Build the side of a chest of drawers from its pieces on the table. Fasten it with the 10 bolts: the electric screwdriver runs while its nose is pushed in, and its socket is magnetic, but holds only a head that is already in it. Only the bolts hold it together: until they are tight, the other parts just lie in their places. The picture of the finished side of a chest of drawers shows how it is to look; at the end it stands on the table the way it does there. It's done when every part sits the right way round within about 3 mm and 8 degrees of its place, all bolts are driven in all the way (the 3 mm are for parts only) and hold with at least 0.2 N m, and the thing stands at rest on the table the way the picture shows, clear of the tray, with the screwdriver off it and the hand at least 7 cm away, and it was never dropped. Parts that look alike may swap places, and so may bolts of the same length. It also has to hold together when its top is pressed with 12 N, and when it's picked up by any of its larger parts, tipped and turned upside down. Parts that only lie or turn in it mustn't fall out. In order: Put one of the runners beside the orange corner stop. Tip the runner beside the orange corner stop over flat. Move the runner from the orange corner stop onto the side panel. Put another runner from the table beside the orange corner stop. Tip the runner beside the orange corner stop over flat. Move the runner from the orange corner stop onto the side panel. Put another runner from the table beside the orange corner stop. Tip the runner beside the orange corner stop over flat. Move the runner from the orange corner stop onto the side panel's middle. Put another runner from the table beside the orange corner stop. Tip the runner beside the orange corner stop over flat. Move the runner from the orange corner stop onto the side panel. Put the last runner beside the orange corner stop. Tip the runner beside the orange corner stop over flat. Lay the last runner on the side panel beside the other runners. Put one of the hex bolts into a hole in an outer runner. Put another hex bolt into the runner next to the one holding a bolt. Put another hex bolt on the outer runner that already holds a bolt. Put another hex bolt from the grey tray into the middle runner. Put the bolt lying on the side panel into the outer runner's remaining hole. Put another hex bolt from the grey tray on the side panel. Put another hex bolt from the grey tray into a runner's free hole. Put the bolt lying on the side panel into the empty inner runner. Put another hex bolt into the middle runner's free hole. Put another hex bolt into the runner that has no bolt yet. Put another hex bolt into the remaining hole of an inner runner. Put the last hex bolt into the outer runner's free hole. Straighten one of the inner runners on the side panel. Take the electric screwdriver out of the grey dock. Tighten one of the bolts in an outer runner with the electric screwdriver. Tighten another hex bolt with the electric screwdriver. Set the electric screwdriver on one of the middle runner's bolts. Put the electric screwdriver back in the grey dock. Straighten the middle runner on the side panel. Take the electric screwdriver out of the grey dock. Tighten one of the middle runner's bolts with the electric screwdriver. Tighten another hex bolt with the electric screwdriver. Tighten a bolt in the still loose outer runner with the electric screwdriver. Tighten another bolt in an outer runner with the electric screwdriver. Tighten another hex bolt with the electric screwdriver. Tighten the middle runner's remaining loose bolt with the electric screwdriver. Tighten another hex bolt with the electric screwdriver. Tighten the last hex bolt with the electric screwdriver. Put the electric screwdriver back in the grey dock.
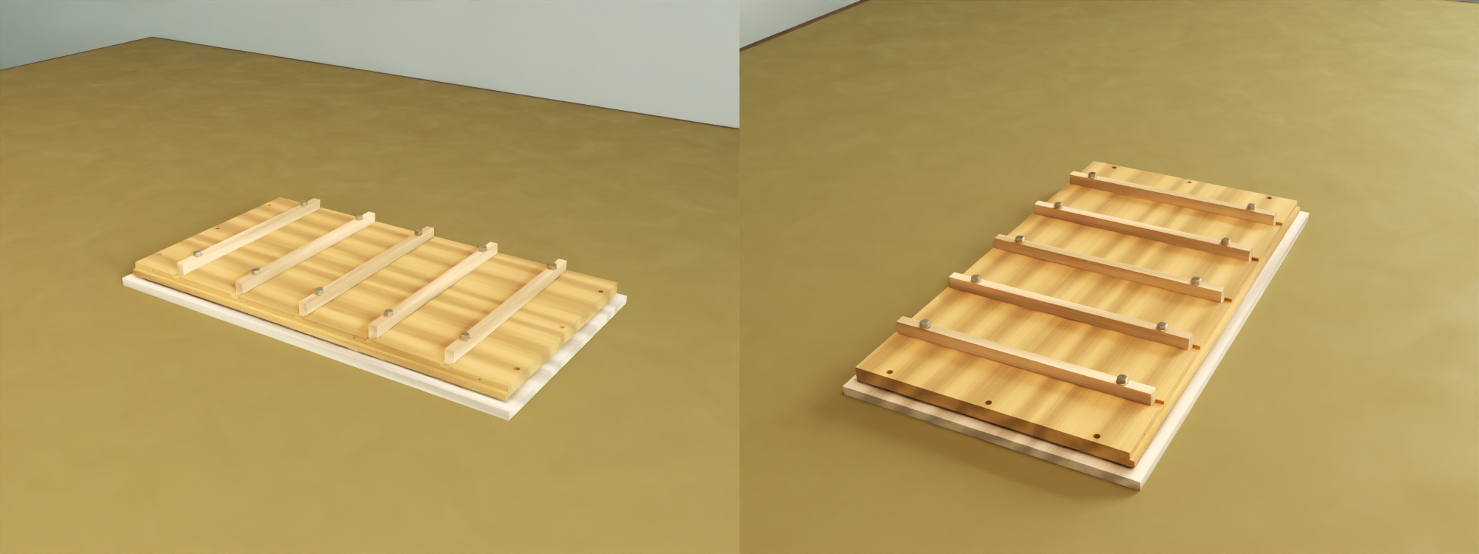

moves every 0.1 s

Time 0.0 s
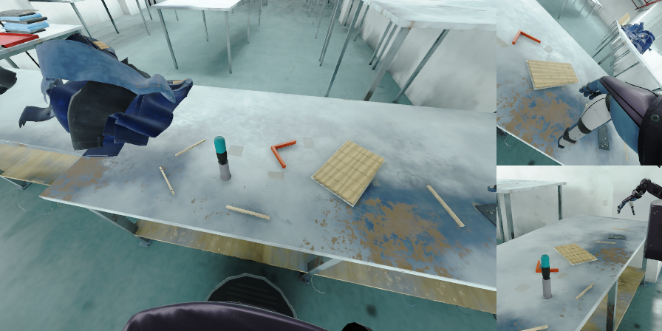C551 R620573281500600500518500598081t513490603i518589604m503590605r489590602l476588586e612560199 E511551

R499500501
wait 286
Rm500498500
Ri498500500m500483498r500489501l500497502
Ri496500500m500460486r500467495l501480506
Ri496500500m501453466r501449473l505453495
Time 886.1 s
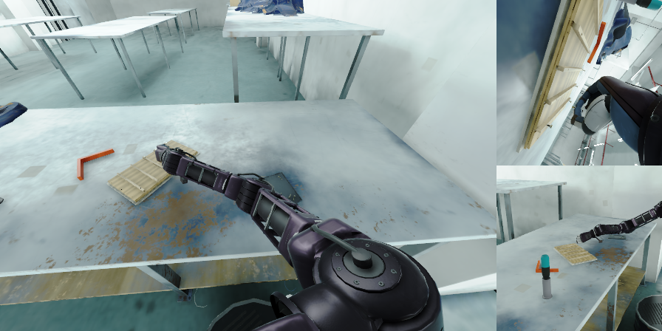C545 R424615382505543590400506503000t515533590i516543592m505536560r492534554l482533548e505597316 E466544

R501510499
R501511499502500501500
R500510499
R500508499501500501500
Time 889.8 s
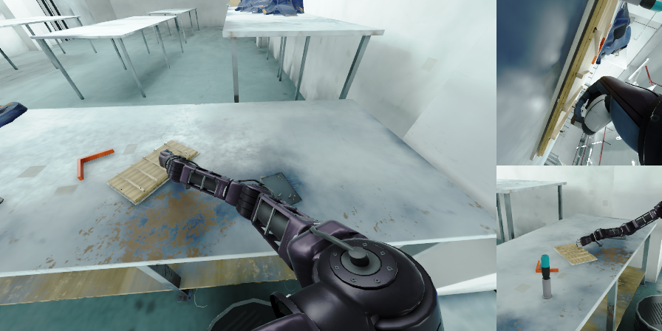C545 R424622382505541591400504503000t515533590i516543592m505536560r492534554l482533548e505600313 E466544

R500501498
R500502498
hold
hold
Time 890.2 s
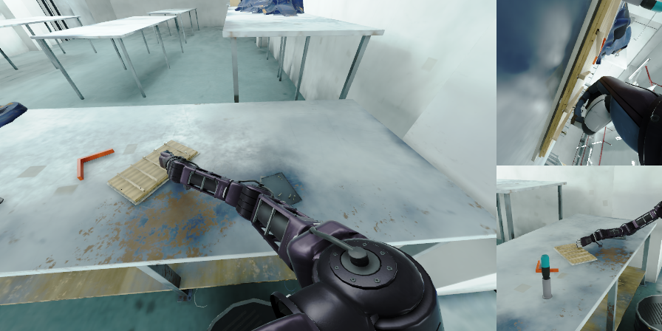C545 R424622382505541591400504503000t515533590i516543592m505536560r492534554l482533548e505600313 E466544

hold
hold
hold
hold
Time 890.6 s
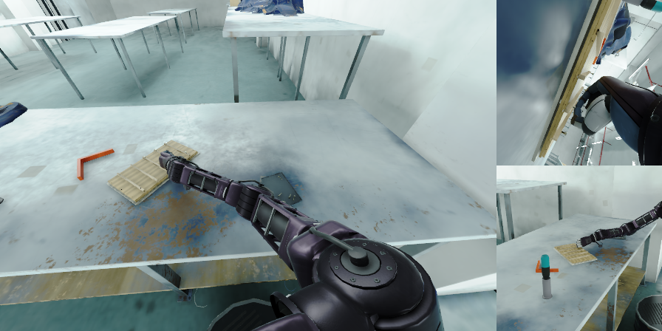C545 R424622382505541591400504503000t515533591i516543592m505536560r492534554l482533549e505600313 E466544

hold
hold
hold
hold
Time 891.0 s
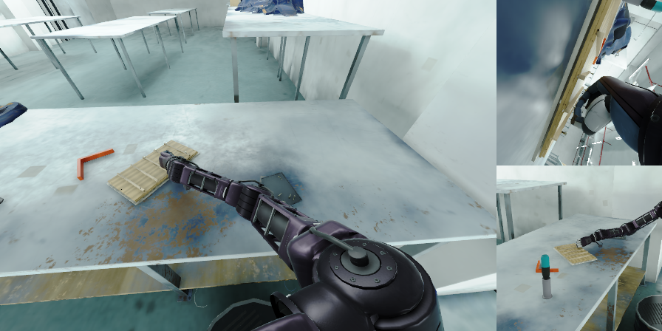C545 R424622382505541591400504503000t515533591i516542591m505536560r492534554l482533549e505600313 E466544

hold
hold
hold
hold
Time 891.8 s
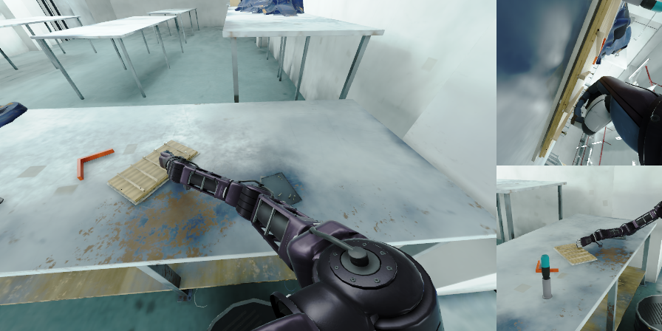C545 R424622382505541591400504503000t515533591i516542591m505536560r492534554l482533549e505600313 E466544

hold
hold
hold
hold
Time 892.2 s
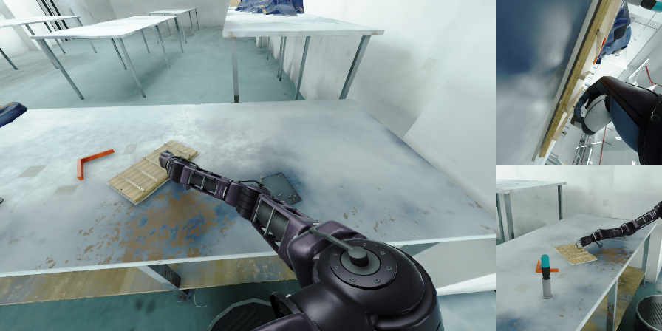C545 R424622382505541591400504503000t515533591i516543592m505536560r492534554l482533549e505600313 E466544

hold
hold
hold
hold
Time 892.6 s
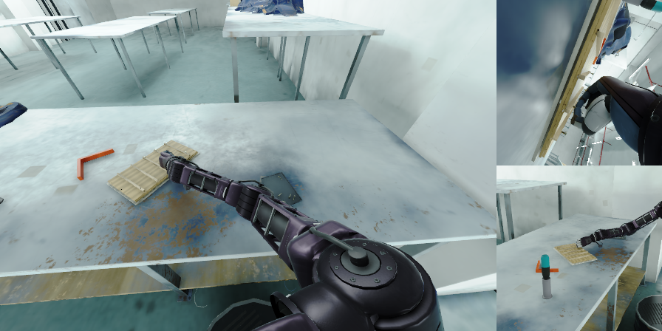C545 R424622382505541591400504503000t515533591i516543591m505536560r492534554l483533549e505600313 E466544

hold
hold
hold
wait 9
R500497499
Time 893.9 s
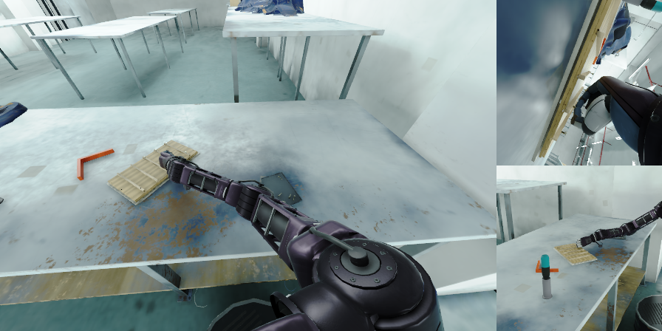C545 R424622382505541591400504503000t515533591i516543591m505536560r492534554l483533549e505600313 E466544

R501494499
R500488498
R499482498
R499480498
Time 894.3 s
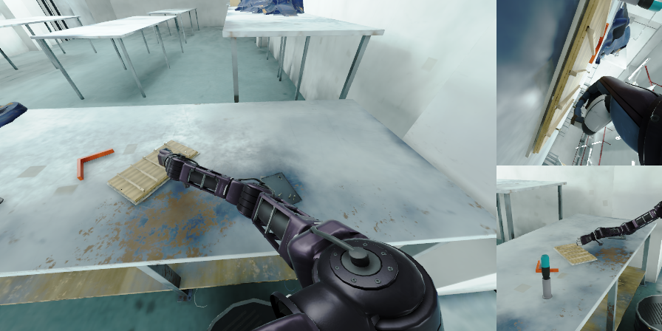C545 R424618382505541591400504503000t515533591i516543591m505536560r492534554l483533549e506599314 E466544

R500482499
R500489500
hold
hold
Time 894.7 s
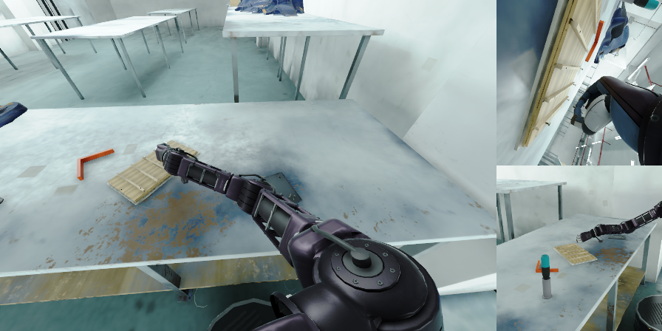C545 R424614382505541591400504503000t515533591i516542591m505536560r492534554l483533549e506597316 E466544

hold
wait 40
R499498498e503494506
Re506486512
R500499499e506481514
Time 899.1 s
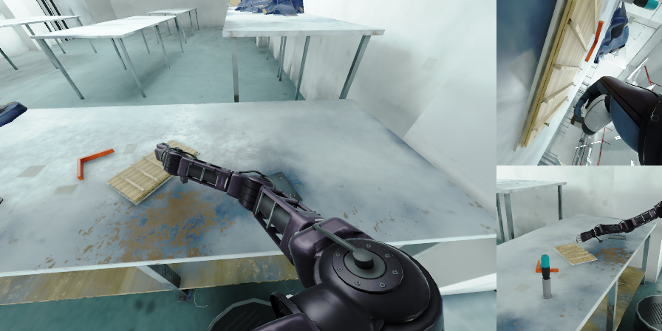C545 R424613382505541591400504503000t515533591i516542591m505536560r492534554l483533549e507595318 E466544

Re505479513
Re504478512
R500499498500500500500e503478512
R500499499e501478511
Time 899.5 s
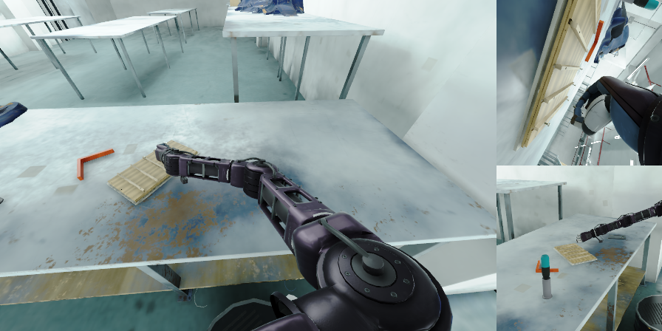C545 R424613382505541591400503504000t515533591i516542591m505536560r492534554l483533549e509586323 E466544

Re500478509
hold
hold
hold
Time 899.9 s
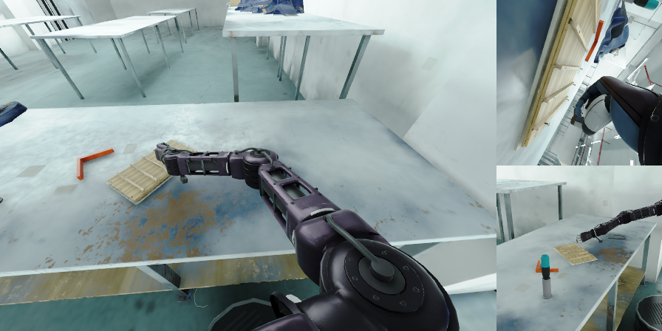C545 R424613382505541591400503504000t515533591i516542591m505536560r492534554l483533549e509580325 E466544

hold
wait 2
R500499498i500499499
R501499495496501501500
R502498491492502502500t500501499
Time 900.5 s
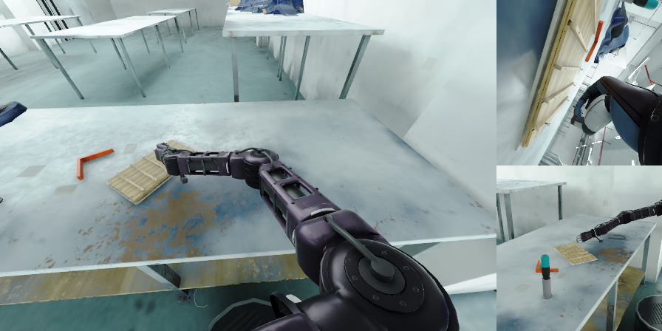C545 R424613381505543590400503504000t515533591i516542591m505536560r492534554l483533549e509580325 E466544

R502497488489503502500
R501497486486503503500e503491503
R502497484483503504500
R503498482482504504500
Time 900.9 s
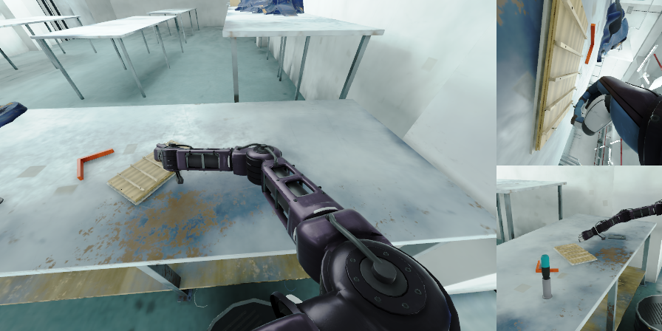C545 R425613376506560580400500508000t515533590i516542591m505536560r492534554l483533549e511578327 E466544

R504499481482504504500
R503498481481504504500
R503498482481504504500
R503499482481504504500
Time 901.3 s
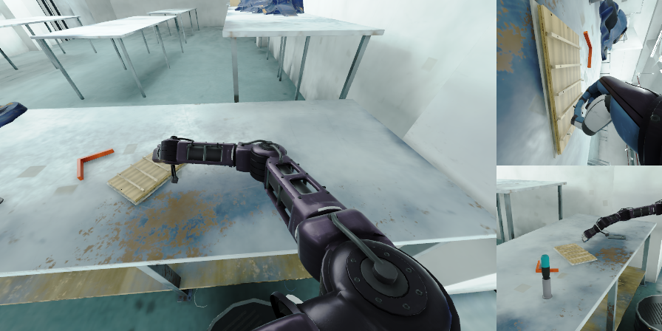C545 R427613368506579561401497514000t515533590i516542591m505536560r492534554l483533549e513576328 E466544

R504500482481504504500
R504501481482504504500
R503500481482504504500
R502499482481504504500
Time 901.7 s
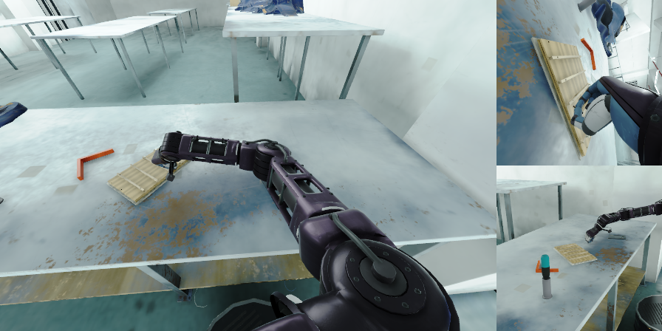C545 R428614360504593537402496521000t515533590i516542591m505536560r492534554l483533549e515577328 E466544

R503499483481504504500
R503499483481504504500i500499500
R503499482481504504500
R503500482481504504500
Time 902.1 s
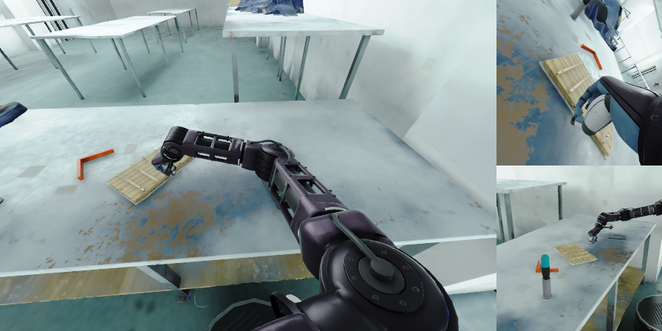C545 R429614353500599513404497527000t515533590i516542591m505536560r492534554l483533549e518578328 E466544

R503501483482504503500
R503502484483504503500
R503506486486503503500
R503510489489503503500
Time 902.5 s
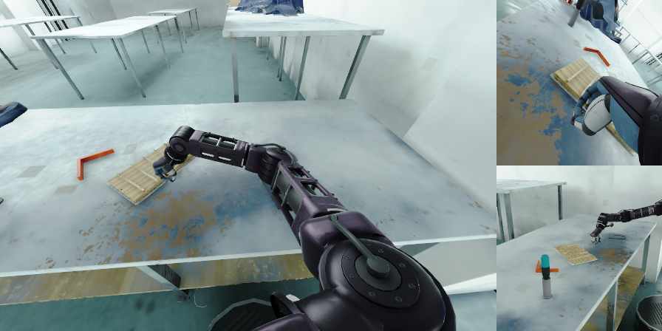C545 R431616345495599486406500533000t515533590i516542591m505536560r492534554l483533549e520581328 E466544

R501514492493502502500e504506499
R500516496496501501500
R499517498498500500500
R499517499
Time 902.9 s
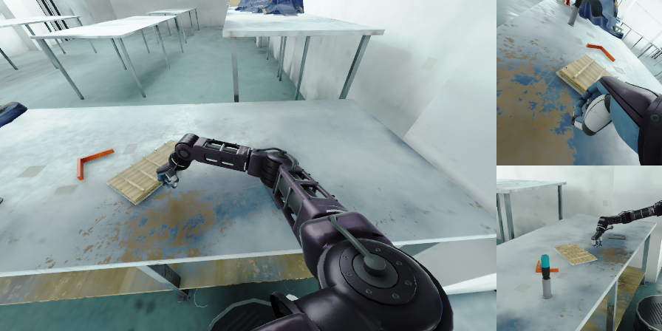C545 R431622343493597479406501535000t515533590i516542591m505536560r492534554l483533549e521584327 E466544

R499515499
R501511499
R501507499
hold
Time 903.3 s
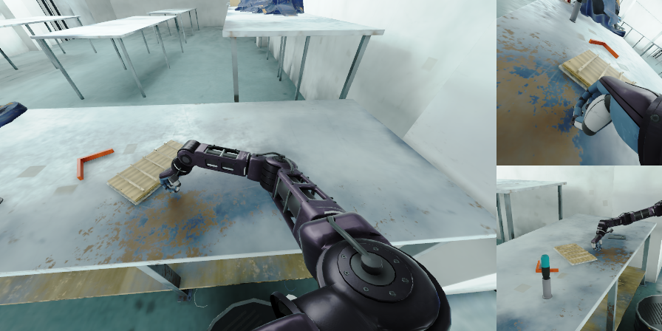C545 R431627343493597478406501535000t515533590i516542591m505536560r492534554l483533549e521586326 E466544

hold
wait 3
R500501499
R500504499
R500507499
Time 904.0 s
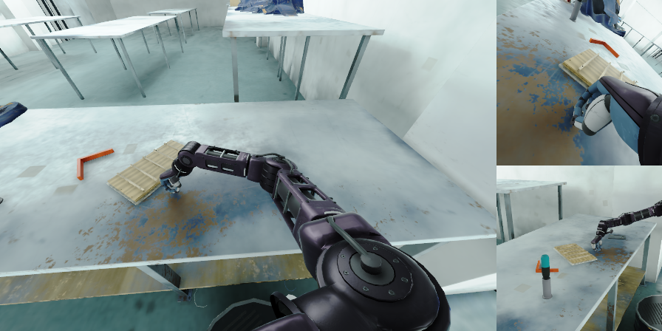C545 R431628343493597479406501535000t515533590i516542591m505536560r492534554l483533549e520587326 E466544

R500508499
R500506499
R500503499
hold
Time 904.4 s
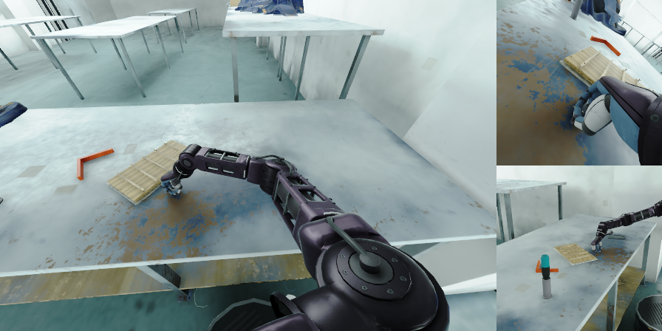C545 R431631343493597479406501535000t515533590i516542591m505536560r492534554l483533549e520588325 E466544

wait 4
R499500499t500501500
hold
Rt500499500i500501500
Rt500497500i500503500
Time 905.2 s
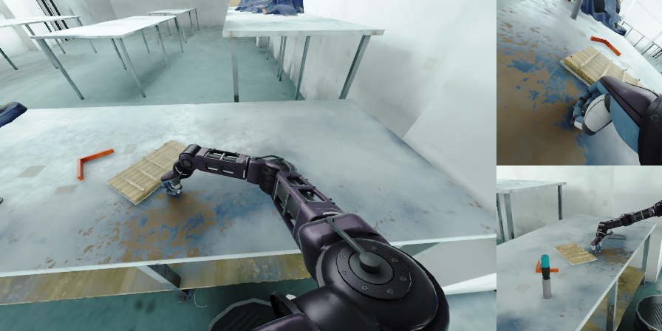C545 R431631343493597479406501535000t515533590i516542591m505536560r492534554l483533549e520588325 E466544

Rt500494500i499505500
Ri499509500m500500501r500500501l500500501
Rm500500502
Rr500500501
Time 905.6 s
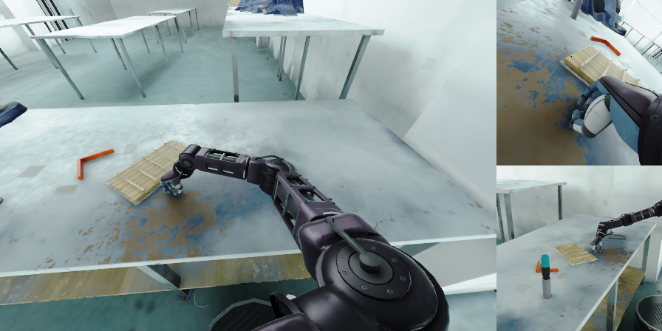C545 R431631343493597479406501535003t515527590i515551591m505536561r492534554l483533549e520588325 E466544

Rr500500501
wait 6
R500498499
R501496500
R502493502t500502500i500499500
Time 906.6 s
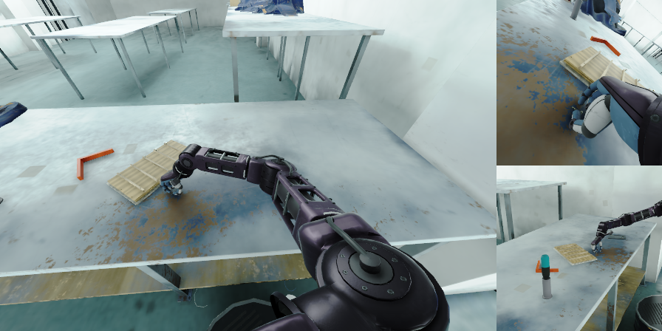C545 R431631343493597479406501535005t515527590i515552591m505536562r492534555l482533549e520588325 E466544

R503491505t501506498i501495498m500500499r500500499
R505491507t501511495i501491495m500500497r500500498l500500498
R507493509t501513493i502488493r500500497
R507494509t499496502i499503503m500500502r500500501l500500501
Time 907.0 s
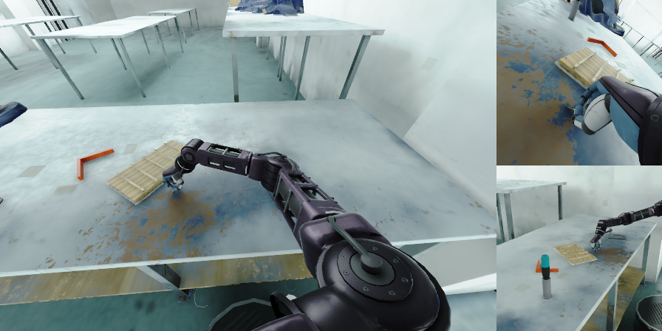C545 R433627346493597479406501535000t515535587i516545587m505536559r492534553l482533548e522586326 E466544

Rm500500502
Ri499506503m500500502
Ri499502501
hold
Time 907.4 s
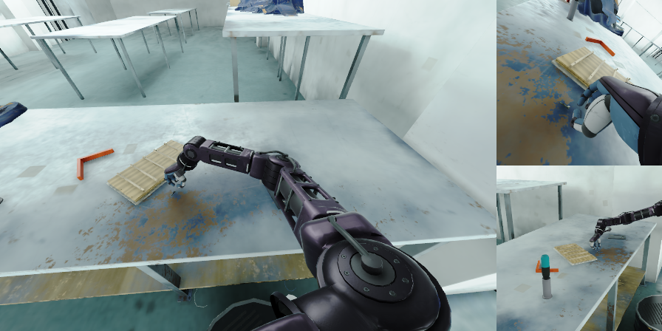C545 R434626348493597479406501535002t514529590i515550592m505536562r492534555l482533550e522585326 E466544

hold
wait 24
R498501495500502500500
R496503492500503500500
R494505489500504500500
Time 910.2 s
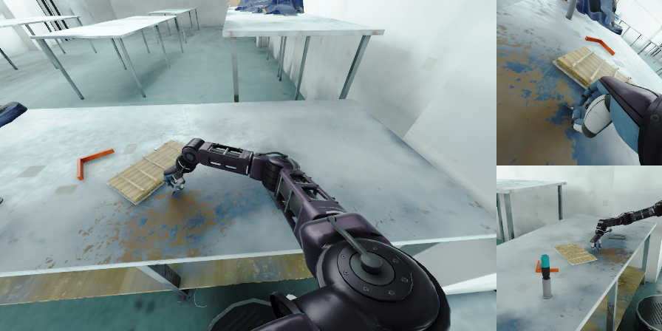C545 R433627346492597479407501538002t514529590i515550592m505536562r492534555l482533550e522586326 E466544

R494506489500504500500
R495507491
R497507494501501500500
R499506497
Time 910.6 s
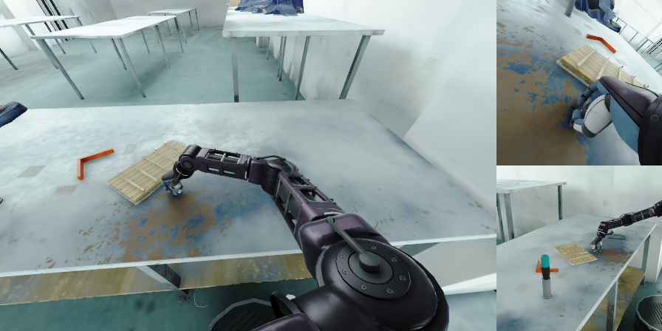C545 R431631343492598479409501541002t514529590i515550592m505536562r492534555l482533550e521588325 E466544

R500504498
R500502499
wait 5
Ri500501500
R500501499t500505500i500495500
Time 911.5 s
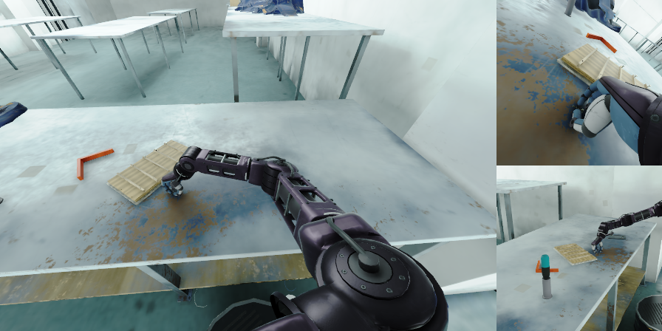C545 R431631343492598480409501541002t514529590i515550592m505536562r492534555l482533550e521589325 E466544

hold
hold
Rt500503501i500495500
hold
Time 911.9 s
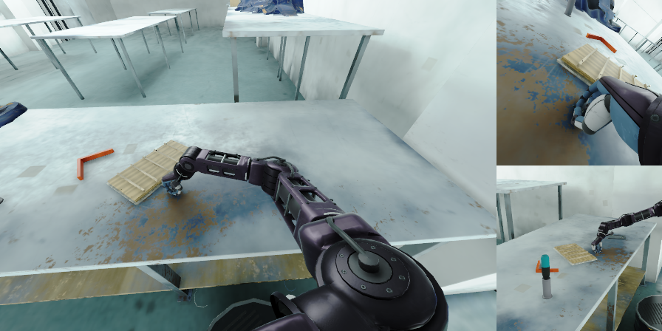C545 R431631343491598480409500541000t514533590i516545592m505536562r492534555l482533550e521589325 E466544

Rt500499500i500499500
Rt501501498i501498498m500501499r500500499l500500499
Rm500500498r500500498l500500498
Rt500503499i500497499m500500497r500500497
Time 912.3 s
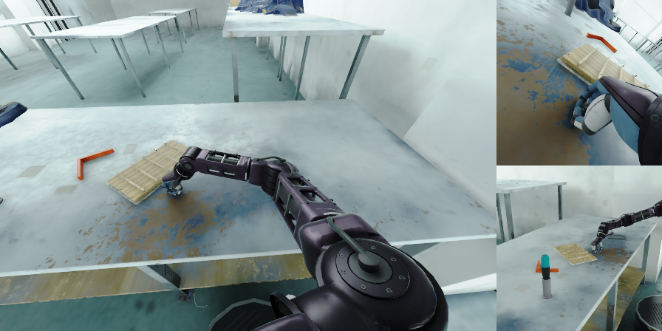C545 R431631343491598480409501541000t515533590i516544591m505536560r492534554l482533549e521589325 E466544

Rl500500498
Rm500500498r500501498
Rl500500498
Rt500502499
Re498513493
